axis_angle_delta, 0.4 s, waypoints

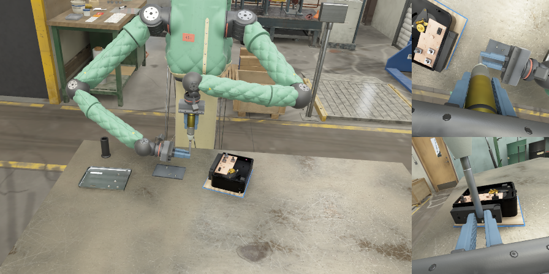R 644 6 109, 0 99 -12, 100 0 0, 14. L 646 16 265, 0 0 -100, 0 -100 0, 34. Base. Camera 2036 102 1041, -86 -1 -51, -4 100 5

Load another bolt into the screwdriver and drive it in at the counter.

right position: 0.0 -0.7 -0.1; rotation: -0.28 -0.90 0.33 0.5
left position: 0.1 0.7 0.3; rotation: 0.89 0.30 0.33 0.3; gripper: 0.1
base: 0.0 0.0 0.0
